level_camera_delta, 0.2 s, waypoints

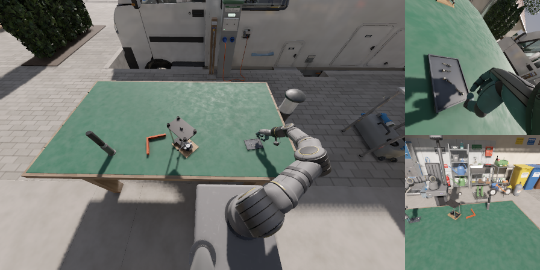R 396 776 512, 0 100 0, -69 0 73, 0, tips 15 31 90, 15 49 91, 6 37 62. Base. Head 1 55. Camera 799, 0 82 58, 100 0 0

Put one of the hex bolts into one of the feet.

R499501499t500501500i499500500m500500500 B500500500
